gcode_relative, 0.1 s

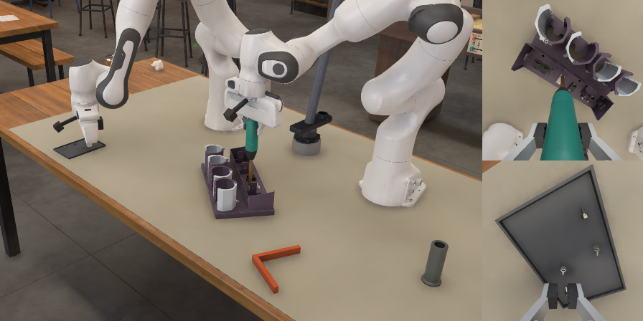R 559 -510 28, 1 -1 -100, -40 -91 0, 11. L 367 70 218, 0 0 -100, 0 -100 0, 36. Camera 1479 1068 888, -65 -61 -46, -70 72 4

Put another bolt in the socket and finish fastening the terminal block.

T1 G91 G1 X1.2 Y0.3 Z-3.2 A0.0 B0.0 C-1.0 S14.1
T2 G91 G1 X-0.1 Y0.1 Z-2.1 A0.0 B0.0 C0.0 S26.2
